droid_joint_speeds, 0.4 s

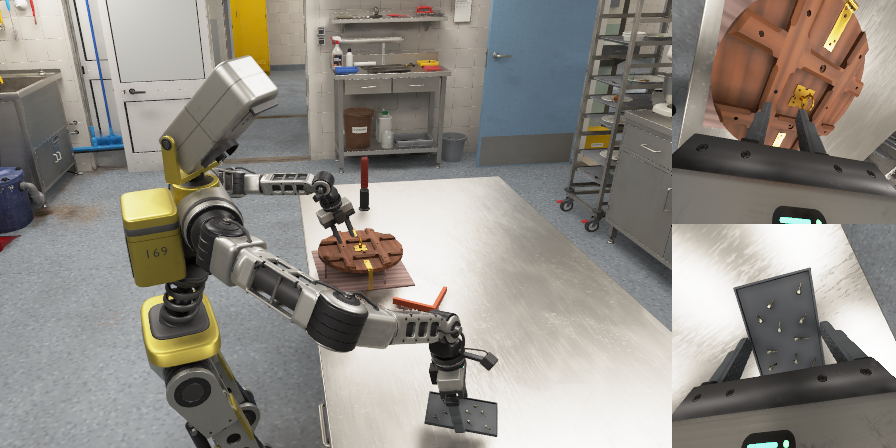R joints 75 66 -102 84 71 -57 64, 477 -452 72, 20 -16 -97, -60 -80 1, 96. L joints 48 51 -52 95 -126 78 125, 526 298 133, 35 0 -94, 94 0 35, 35. Torso joints 446. Base. Camera -93 -1189 926, 33 84 -42, 93 -37 -1

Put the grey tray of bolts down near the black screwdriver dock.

[0.06, 0.08, 0.08, 0.32, -0.13, -0.38, 0.87, 0.19, 0.00, 0.00, 0.00, 0.00, 0.00, 0.00, 0.00, 0.68, 0.001, 0.000, 0.000, 0.000]
